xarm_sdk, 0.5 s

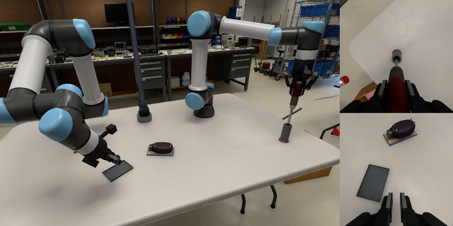R 555 -199 137, -38 41 -83, 74 67 0, 12. L 516 666 281, 1 1 -100, -63 -78 -1, 30. Camera 1144 -149 581, -87 25 -43, 30 95 -4
right.set_servo_cartesian([555.0, -199.0, 137.1, -179.7, -33.9, 131.7])
right.set_gripper_position(122)
left.set_servo_cartesian([515.7, 666.3, 281.1, -179.3, -0.1, -38.8])
left.set_gripper_position(301)

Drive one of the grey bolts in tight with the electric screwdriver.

right.set_servo_cartesian([555.0, -199.0, 137.2, -179.6, -33.8, 131.7])
left.set_servo_cartesian([505.3, 606.2, 325.1, -179.5, -0.1, -38.8])
left.set_gripper_position(201)
